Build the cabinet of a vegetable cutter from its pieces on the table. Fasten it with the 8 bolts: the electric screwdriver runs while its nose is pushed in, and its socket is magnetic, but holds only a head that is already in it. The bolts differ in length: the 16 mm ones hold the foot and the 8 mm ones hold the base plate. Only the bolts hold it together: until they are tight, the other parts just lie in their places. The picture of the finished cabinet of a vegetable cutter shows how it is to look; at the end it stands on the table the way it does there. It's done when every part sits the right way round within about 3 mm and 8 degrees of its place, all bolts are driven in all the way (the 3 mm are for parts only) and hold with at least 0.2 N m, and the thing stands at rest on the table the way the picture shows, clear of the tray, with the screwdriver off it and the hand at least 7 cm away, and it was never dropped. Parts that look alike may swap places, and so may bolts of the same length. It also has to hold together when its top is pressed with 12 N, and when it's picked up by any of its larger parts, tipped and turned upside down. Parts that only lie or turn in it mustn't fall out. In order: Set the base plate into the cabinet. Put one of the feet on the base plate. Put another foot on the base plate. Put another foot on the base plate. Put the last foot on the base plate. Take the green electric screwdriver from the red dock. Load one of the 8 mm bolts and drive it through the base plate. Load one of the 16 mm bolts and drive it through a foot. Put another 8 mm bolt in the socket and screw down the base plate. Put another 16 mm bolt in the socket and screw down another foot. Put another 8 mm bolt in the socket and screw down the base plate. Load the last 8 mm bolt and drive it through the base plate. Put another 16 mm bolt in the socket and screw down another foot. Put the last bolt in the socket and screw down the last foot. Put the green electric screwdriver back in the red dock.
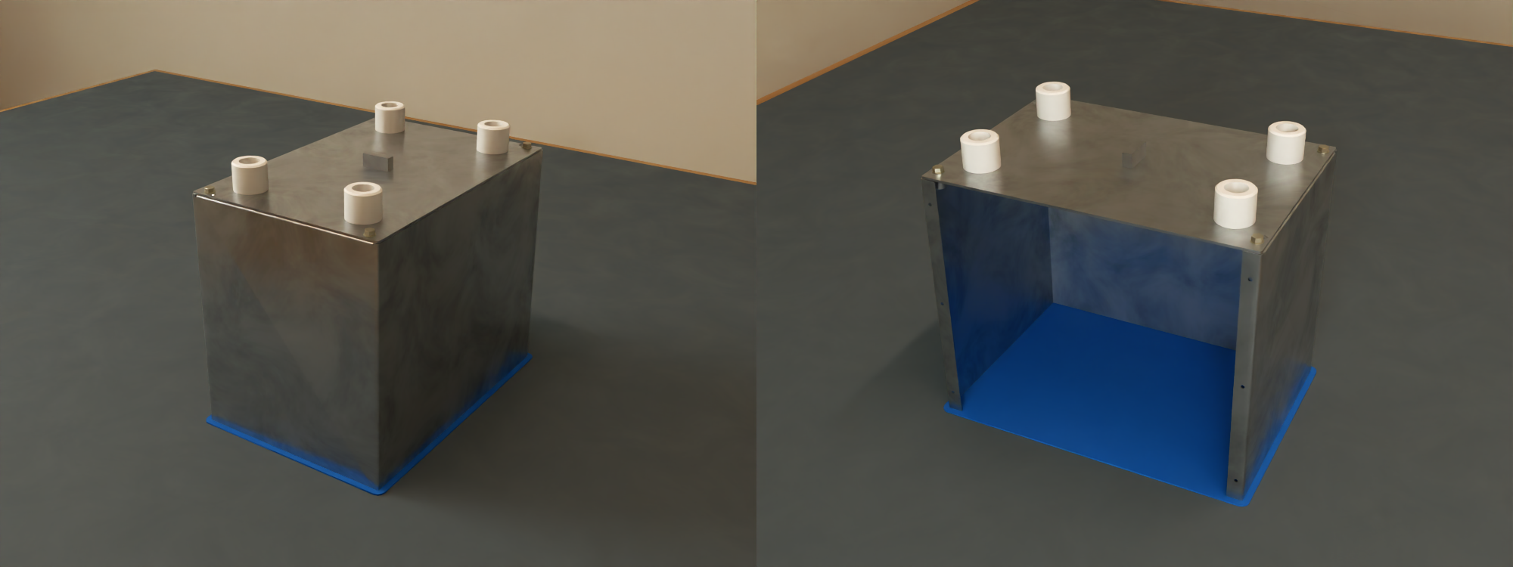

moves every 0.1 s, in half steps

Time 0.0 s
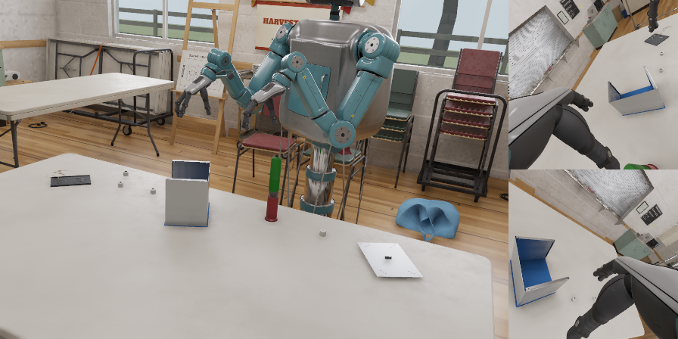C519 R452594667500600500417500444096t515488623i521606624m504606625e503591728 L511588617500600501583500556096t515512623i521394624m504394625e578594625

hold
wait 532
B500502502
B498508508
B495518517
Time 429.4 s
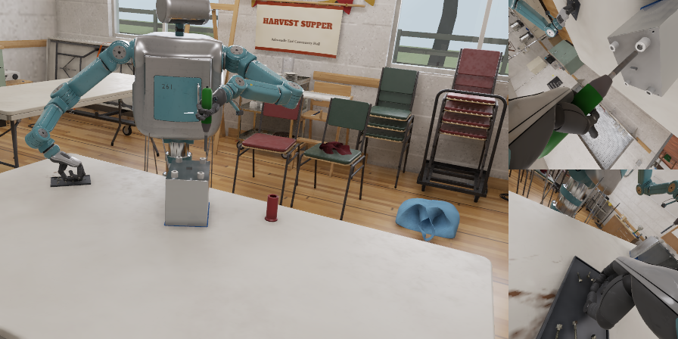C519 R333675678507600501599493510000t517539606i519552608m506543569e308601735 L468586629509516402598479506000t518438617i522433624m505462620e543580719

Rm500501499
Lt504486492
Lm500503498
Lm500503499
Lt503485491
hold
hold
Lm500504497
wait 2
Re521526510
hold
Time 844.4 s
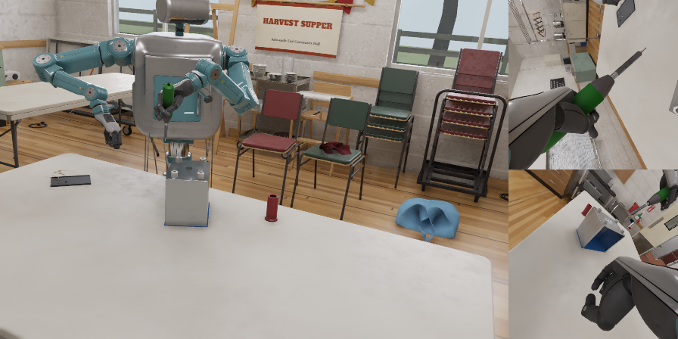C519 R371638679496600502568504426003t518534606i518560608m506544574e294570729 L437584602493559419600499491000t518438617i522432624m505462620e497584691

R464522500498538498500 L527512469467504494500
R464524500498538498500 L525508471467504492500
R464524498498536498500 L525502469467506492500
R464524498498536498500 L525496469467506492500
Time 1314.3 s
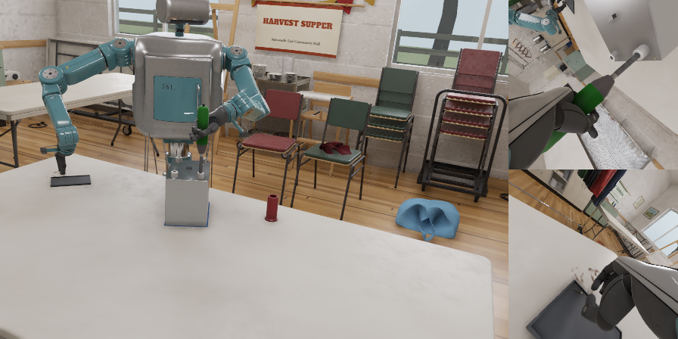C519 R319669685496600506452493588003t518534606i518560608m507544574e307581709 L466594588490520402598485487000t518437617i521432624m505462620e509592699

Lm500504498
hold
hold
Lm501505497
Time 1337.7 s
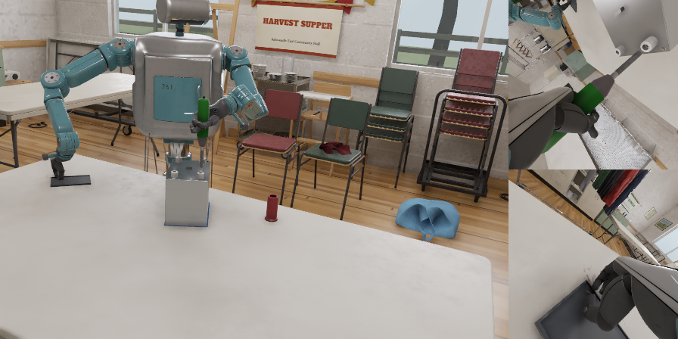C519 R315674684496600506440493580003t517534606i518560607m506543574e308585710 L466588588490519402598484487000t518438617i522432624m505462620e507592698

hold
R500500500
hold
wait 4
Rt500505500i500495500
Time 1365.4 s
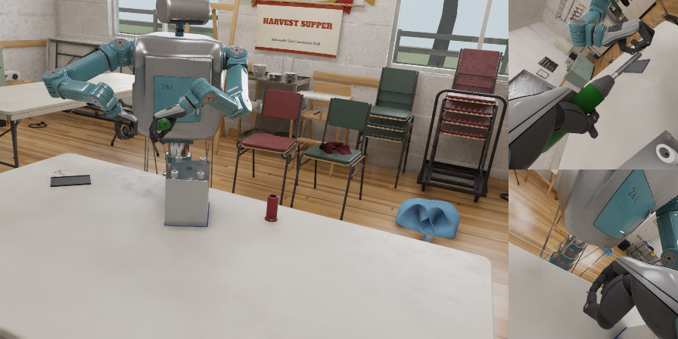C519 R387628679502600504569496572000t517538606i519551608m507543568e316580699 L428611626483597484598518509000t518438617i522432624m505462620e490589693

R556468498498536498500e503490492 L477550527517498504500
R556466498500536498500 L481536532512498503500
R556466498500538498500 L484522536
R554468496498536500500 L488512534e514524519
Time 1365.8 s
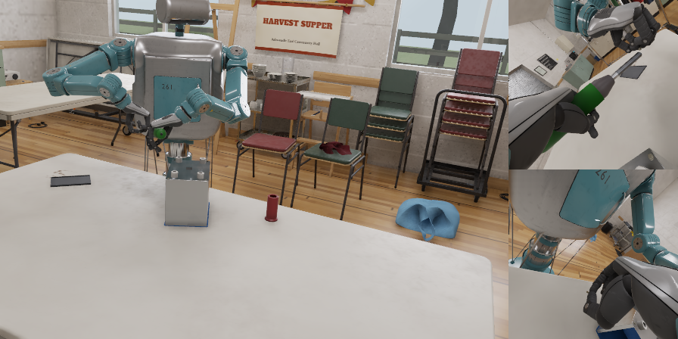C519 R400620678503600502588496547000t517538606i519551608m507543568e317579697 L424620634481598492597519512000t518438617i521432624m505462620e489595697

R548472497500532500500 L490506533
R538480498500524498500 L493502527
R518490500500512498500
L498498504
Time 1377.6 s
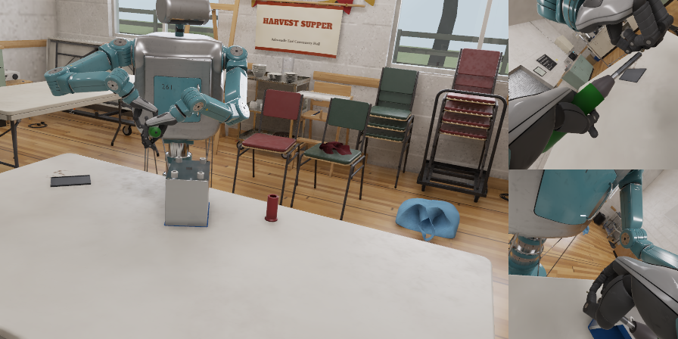C519 R406616677502600500592498540000t518538606i519551608m507543568e320578693 L419620637482598492597519511000t518438617i521432624m505461620e488597698

Rt499501500
Lm500504498
Lm500502499
Lm500503499
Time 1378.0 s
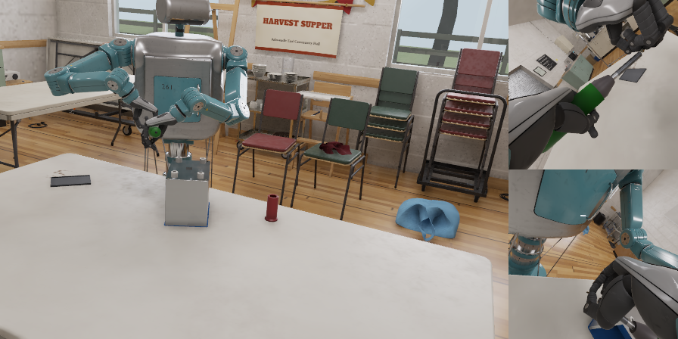C519 R406616677502600500592498540000t517538606i519551608m507543568e320578693 L419620637482598492597519511000t518438617i521432624m505462620e488597698

Lm500504498
hold
Lm501505497
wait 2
Lm500503499
hold
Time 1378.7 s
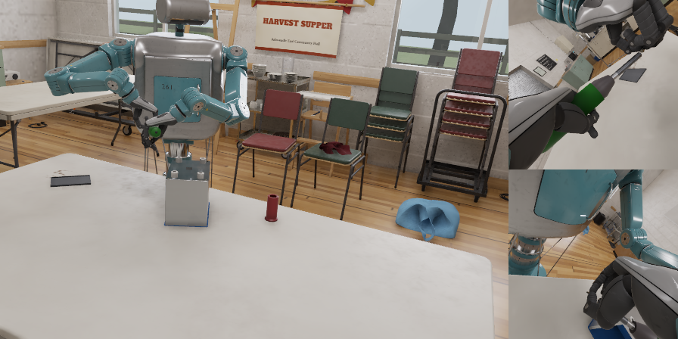C519 R406616677502600500592498540000t517538606i519551608m507543568e320578693 L419620637482598492597519511000t518438617i521432624m505462620e488597698

Lm500503498
Lm501505496
Lm501506496
Lm500505497
Rt501502499 Lm500503499
hold
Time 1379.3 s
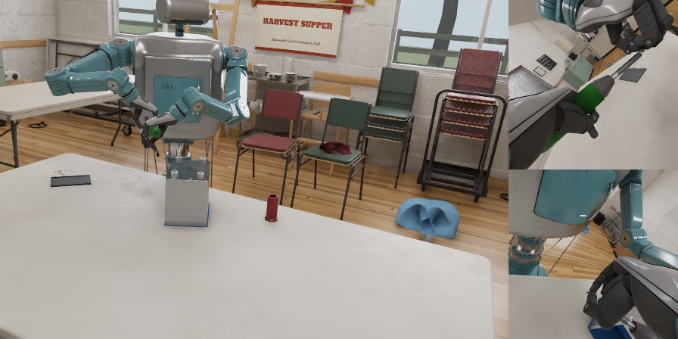C519 R406616677502600500592498540000t517538606i519551608m507543568e320578693 L419620637482598492597519511000t518438617i521432624m505462620e488597698

Lm500504498
hold
Lm501505497
hold
hold
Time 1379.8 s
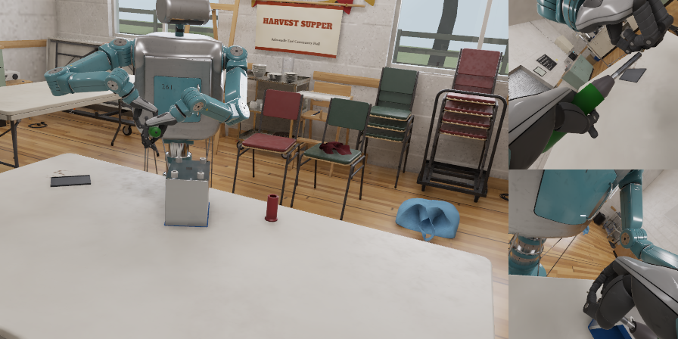C519 R406616677502600500592498540000t518538606i519551608m507543568e320578693 L419620637482598492597519511000t518438617i521432624m505462620e488597698

Lm500503498
hold
hold
Lm500505497
Lt504484490
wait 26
Ri501497498
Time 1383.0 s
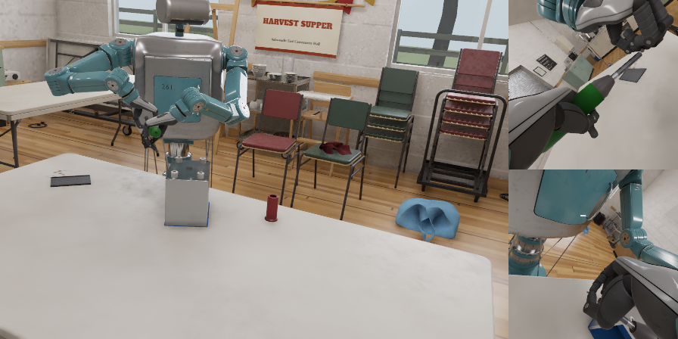C519 R406616677502600500592498540000t518538606i519551608m507543568e320578693 L419620637482598492597519511000t518438617i521432624m505462620e488597698

hold
hold
hold
hold
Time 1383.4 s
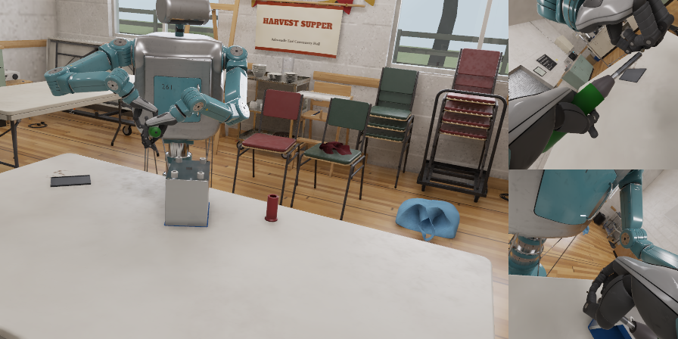C519 R406616677502600500592498540000t518538606i520551608m507543568e320578693 L419620637482598492597519511000t518438617i521432624m505462620e488597698

Ri500498498
hold
hold
hold
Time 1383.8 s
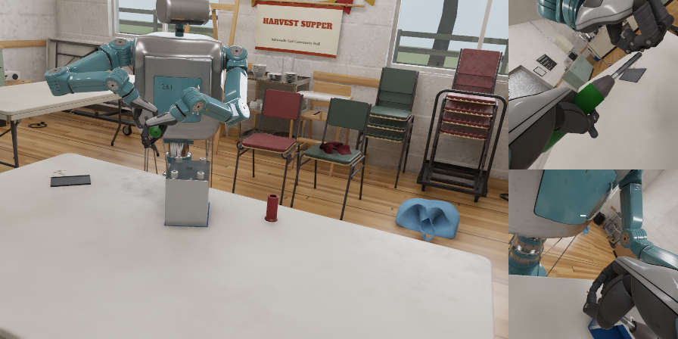C519 R406616677502600500592498540000t518538606i519551608m507543568e320578693 L419620637482598492597519511000t518438617i521432624m505462620e488597698

hold
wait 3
R500500500503498492500
R498500500506496485500 L498496500
R498500498508494481500
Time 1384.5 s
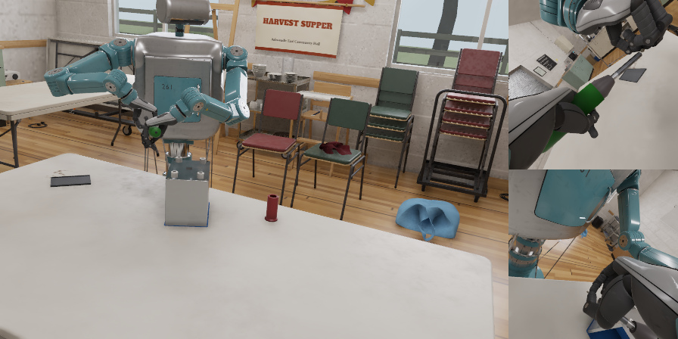C519 R407616677506600502591494540000t518538606i519551608m507543568e319579695 L419620637481598492597519511000t518438617i521432624m505462620e488597698

R498500498508494479500
R498502500508494479500
R498502500508494479500 L498496502
R498500500508494479500
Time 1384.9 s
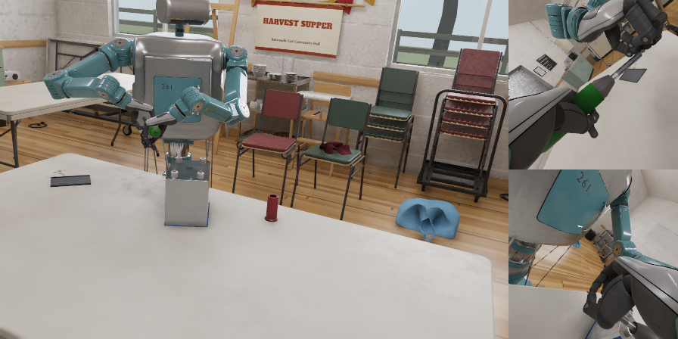C519 R407616677521597508587478544000t518538606i519551608m507543568e318582698 L419620637482598492597519511000t518438617i521432624m505462620e488597698

R498500498506494481500
R500500500505496487500
hold
hold
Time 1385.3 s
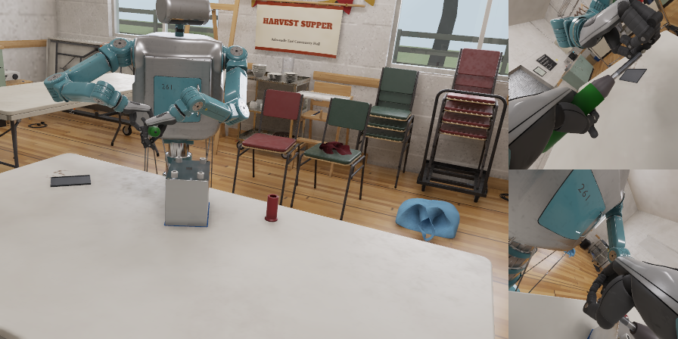C519 R407616678532594513582466545000t518538606i519551608m507543568e317584700 L418620637482598492597519511000t518438617i521432624m505462620e488597698

hold
hold
hold
R500500500
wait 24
Ri500498499
hold
hold
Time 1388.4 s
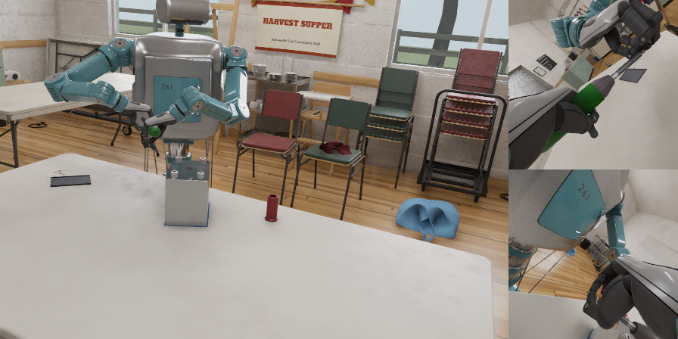C519 R407616678532594513582466545000t518538606i519551608m507543568e317584700 L418620637482598492597519511000t518438617i521432624m505462620e488597698

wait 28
L500498502
L499498506
L499500506
L499500506
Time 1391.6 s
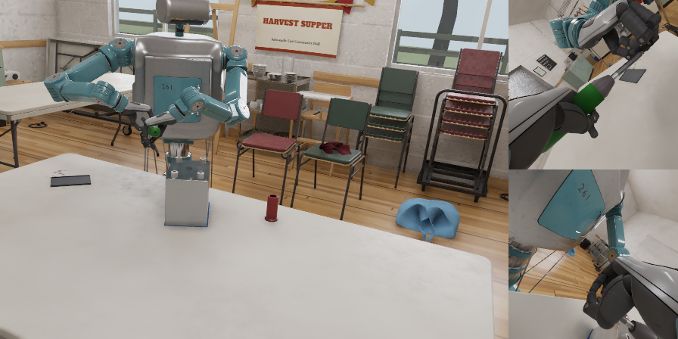C519 R407616678532594513582466545000t518538606i519551608m507543568e317584700 L418620638482598492597519511000t518438617i521432624m505462620e488598698

L499498506
L498498504
hold
L500498502
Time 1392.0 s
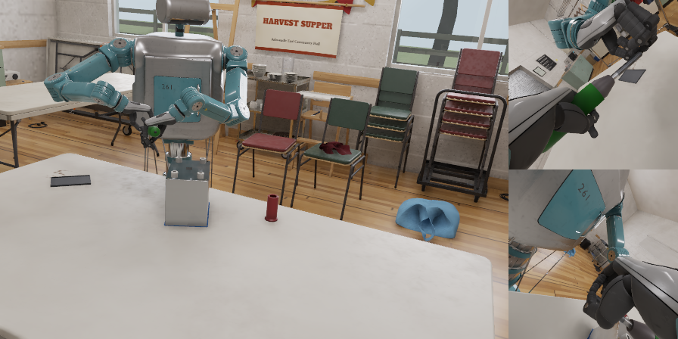C519 R407616678532594513582466545000t518538606i519551608m507543568e317584700 L418620639482598492597519511000t518438617i521432624m505462620e488598699

hold
R500502500
L500496500
L498496500
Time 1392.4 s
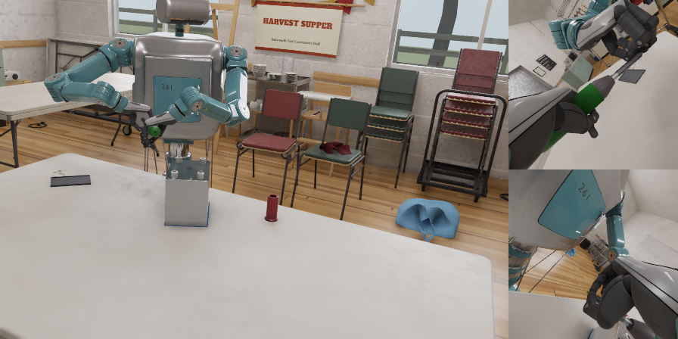C519 R407616677532594513582466545000t518538606i519551608m507543568e317584700 L418620639482598492597519511000t518438617i521432624m505462620e488598699

R500498500
L498498502
L500500502
hold
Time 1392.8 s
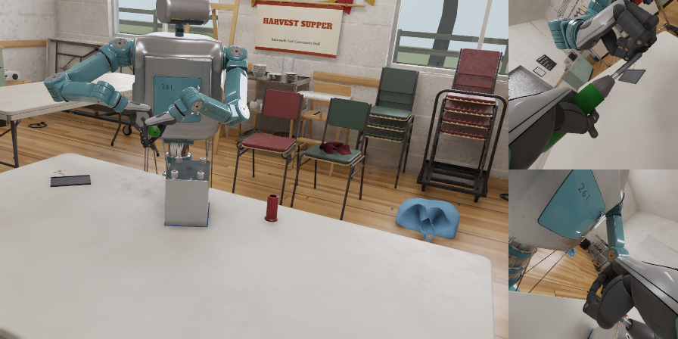C519 R407616677532594513582466545000t518538606i519551608m507543568e317584700 L418620639482598492597519511000t518438617i521432624m505462620e488598699

hold
Rt499502499 L502496502
hold
L500496502
L498496502
hold
L498498502
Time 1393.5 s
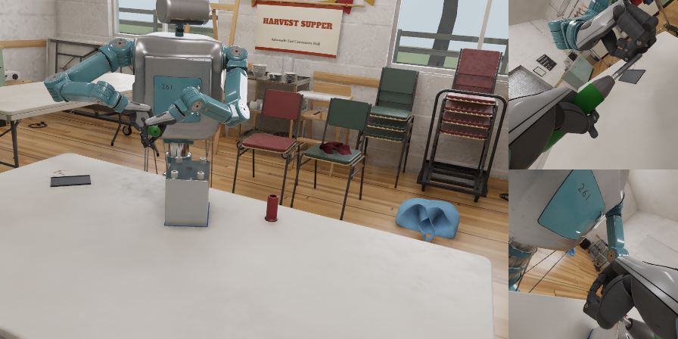C519 R407616678532594513582466545000t518538606i519551608m507543568e317584700 L418620639482598492597519512000t518438617i521432624m505462620e488598699

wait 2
L500498502
hold
R500502500
hold
R500500500 L500496498
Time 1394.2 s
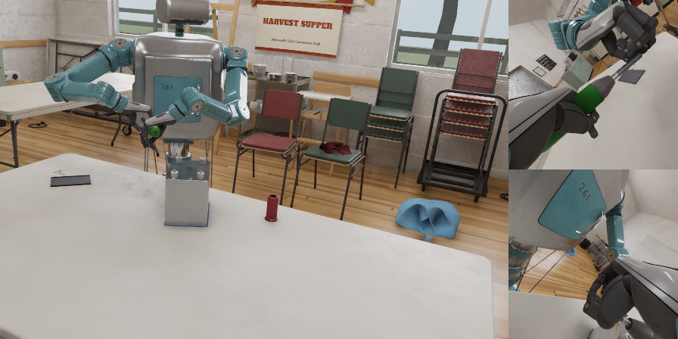C519 R407616678532594513582466545000t518538606i519551608m507543568e317584700 L418620639481598492597519511000t518438617i521432624m505462620e488599699

R500496500 L502496496
L501494494
R500502502 L503496492
L503494492
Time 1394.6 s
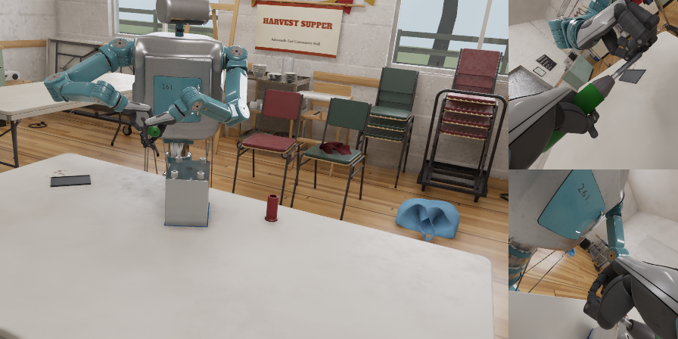C519 R407616677532594513582466545000t517538606i519551608m507543568e317584700 L418620638482598492597519511000t518438617i521432624m505462620e488598698

R500500502 L503494492
L503494494
R500498500
R500502500t501502499
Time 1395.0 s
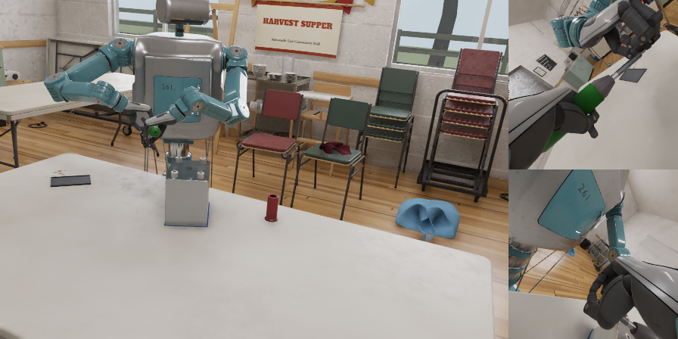C519 R407616678532594513582466545000t517538606i519551608m507543568e317584700 L418620637482598492597519511000t518438617i521432624m505462620e488597698

hold
R500498500
hold
hold
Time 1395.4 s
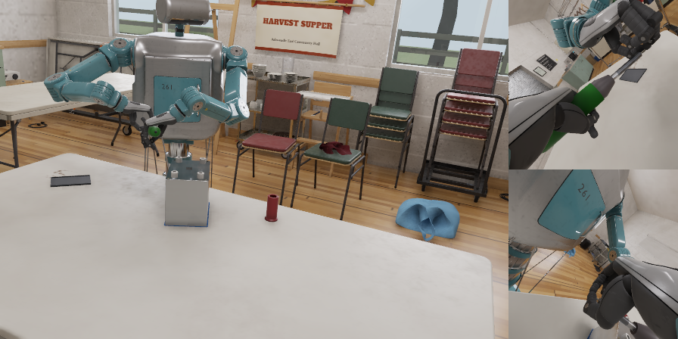C519 R407616677532594513582466545000t518538606i519551608m507543568e317584700 L418620637482598492597519511000t518438617i521432624m505462620e488597698

R500502502
hold
hold
R500498500
hold
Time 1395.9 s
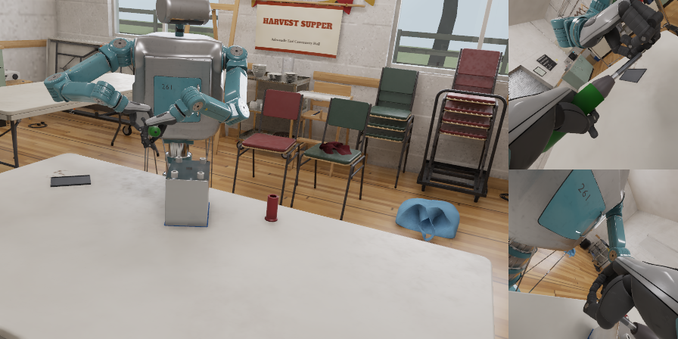C519 R407616678531594513582466545000t518539606i519551608m507543568e317584700 L418620637482598492597519511000t518438617i521432624m505462620e488597698

R500502500
R500502500
R500498500
hold
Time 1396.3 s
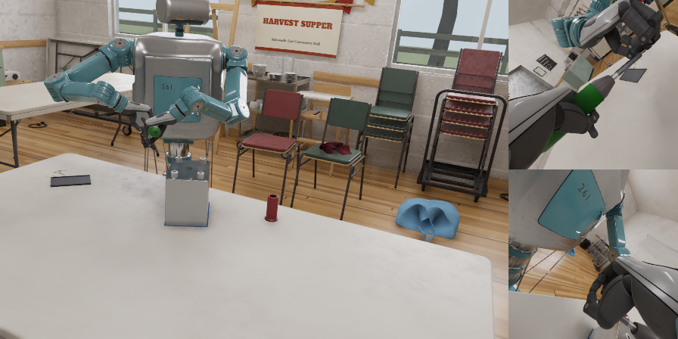C519 R407616678532594513582466545000t518539606i519551608m507543568e317584700 L418620637482598492597519511000t518438617i521432624m505462620e488597698

hold
R500502500
hold
hold
R500498500
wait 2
R500502500
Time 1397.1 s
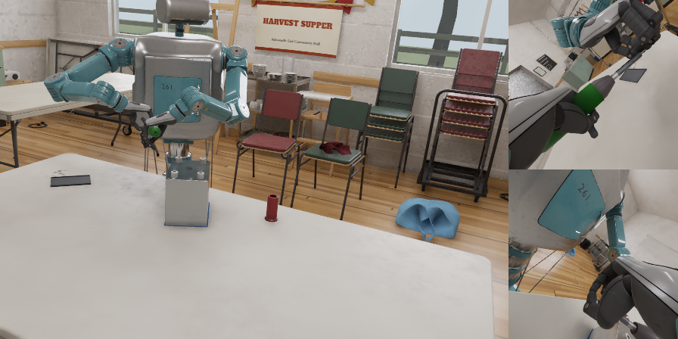C519 R407616677532594513582466545000t518539606i519551608m507543568e317584700 L418620637481598492597519511000t518438617i521432624m505462620e488597698

hold
R500498500
hold
hold
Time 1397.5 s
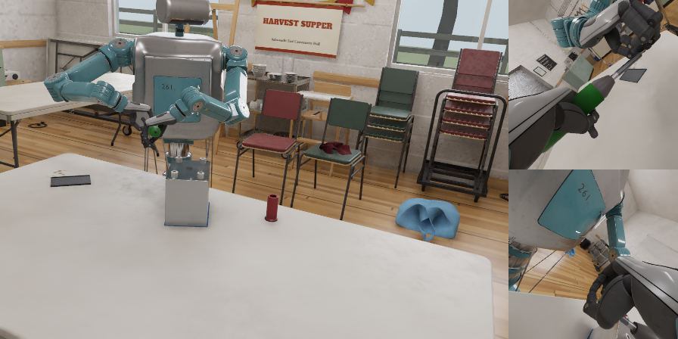C519 R407616677532594513582466545000t518539606i519551608m507543568e317584700 L418620637482598492597519511000t518438617i521432624m505462620e488597698

R500502500
hold
hold
R500498502
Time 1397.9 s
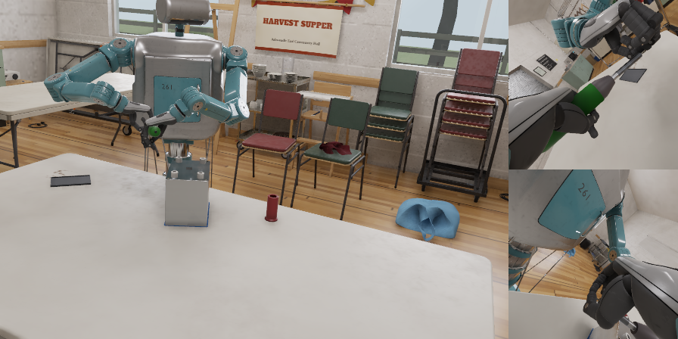C519 R407616677532594513582466545000t518539606i519551608m507543568e317584700 L418620637482598492597519511000t518438617i521432624m505462620e488597698

hold
R500498500
R500502500
hold
hold
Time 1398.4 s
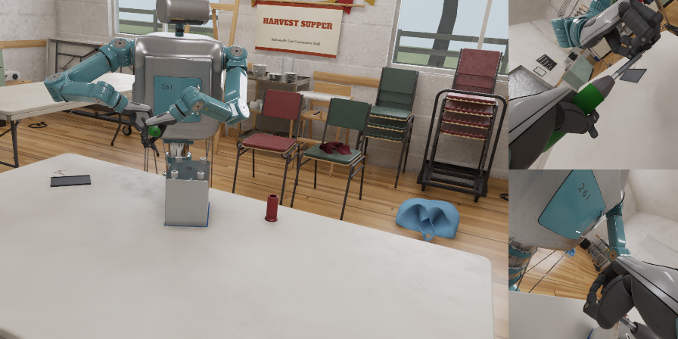C519 R407616678532594513582466545000t518539606i519551608m507543568e317584700 L418620637482598492597519511000t518438617i521432624m505462620e488597698

R500498500
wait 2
R500502500
hold
R500498500
hold
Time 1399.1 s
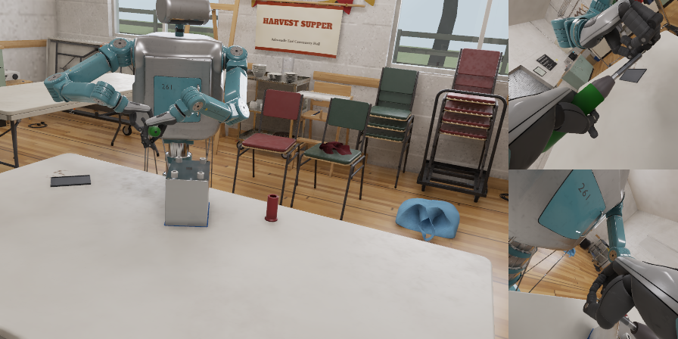C519 R407616677532594513582466545000t518539606i519551608m507543568e317584700 L418620637482598492597519511000t518438617i521432624m505462620e488597698

hold
R500502500
hold
R500498502
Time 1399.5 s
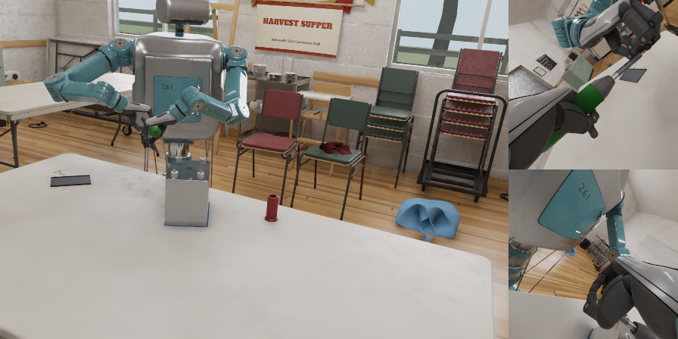C519 R407616677532594513582466545000t518539606i519551608m507543568e317584700 L418620637482598492597519511000t518438617i521432624m505462620e488597698

hold
hold
R500502500 Lm500504498
hold
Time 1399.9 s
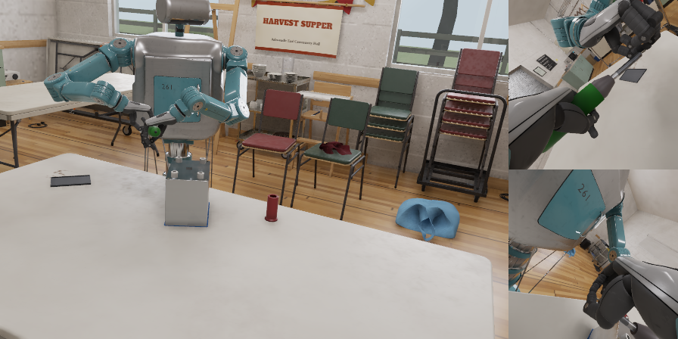C519 R407616678532594513582466545000t518539606i519551608m507543568e317584700 L418620637481598492597519511000t518438617i521432624m505462620e488597698

hold
R500498500
hold
R500502500
hold
R500498500
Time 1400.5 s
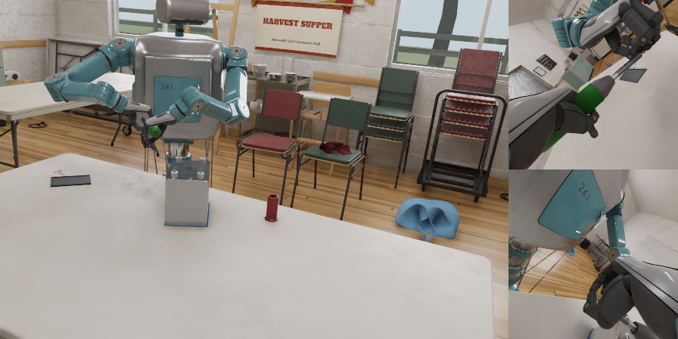C519 R407616677532594513582466545000t518539606i519551608m507543568e317584700 L418620637482598492597519511000t518438617i521432624m505462620e488597698

hold
hold
R500502500i501497498
hold
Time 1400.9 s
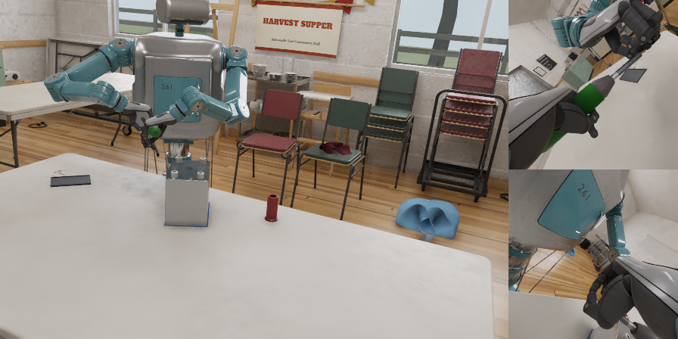C519 R407616677532594513582466545000t518539606i519551608m507543568e317584700 L419620637481598492597519512000t518438617i521432624m505462620e488597698

R500500500
R500498502
Lm501505497
hold
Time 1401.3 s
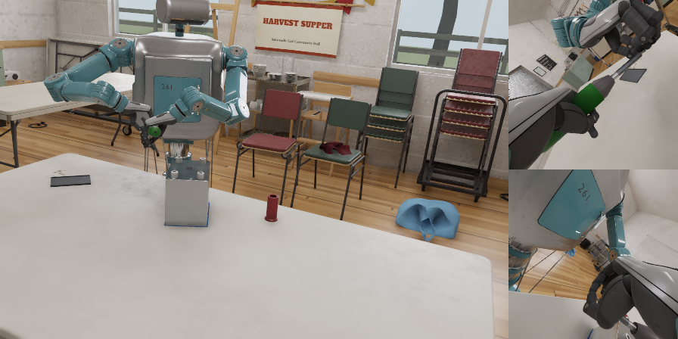C519 R407616678532594513582466545000t518539606i520551608m507543568e317584700 L418620637482598492597519511000t518438617i521432624m505462620e488597698

R500502500
Lm500503499
R500498500 Lm500502499
Lm500503498
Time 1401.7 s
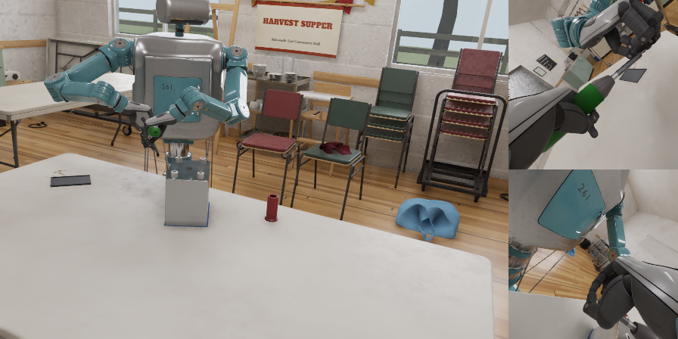C519 R407616678532594513582466545000t518539606i520551608m507543568e317584700 L418620637482598492597519511000t518438617i521432624m505461620e488597698

Lm501505497
R500502500
hold
Lm500503498
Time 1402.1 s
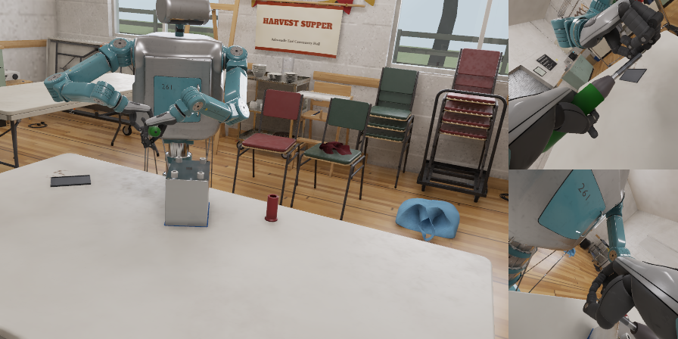C519 R407616677532594513582466545000t518539606i520551608m507543568e317584700 L418620637482598492597519511000t518438617i521432624m505462620e488597698

R500498502t500501500 Lm500502499
Lm500503498
Lm501505497
R500500500
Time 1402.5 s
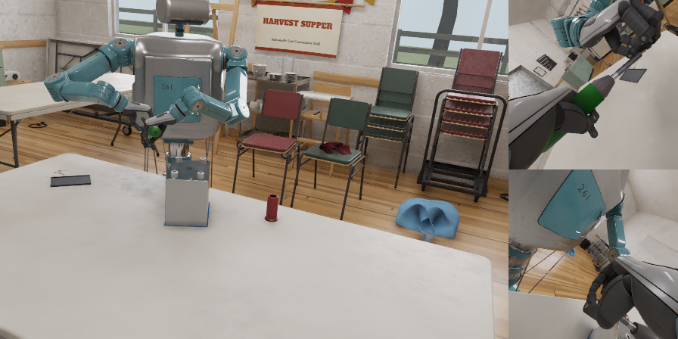C519 R407616678532594513582466545000t518538606i520551608m507543568e317584700 L418620637482598492597519511000t518438617i521432624m505462620e488597698

hold
Lm500503498
Lm500502499
Lm500503499
Lm500505497
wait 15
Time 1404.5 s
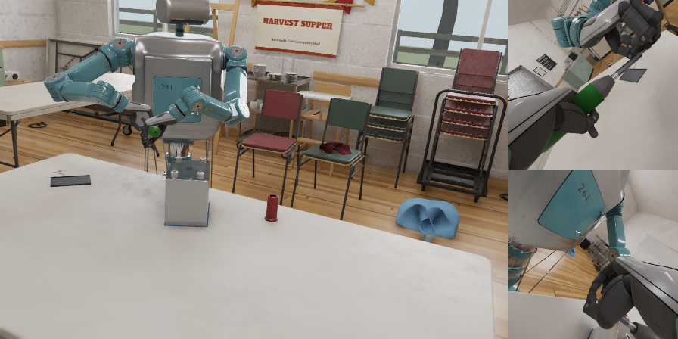C519 R407616678532594513582466545000t518538606i520551608m507543568e317584700 L418620637482598492597519511000t518438617i521432624m505462620e488597698

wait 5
R498502502i500498499 L500496498
R487504509i500499500 L506492481
R470506519t500499500i500501500 L514486464
R445502510t500494501i499508501m500500502 L517468458494500499500
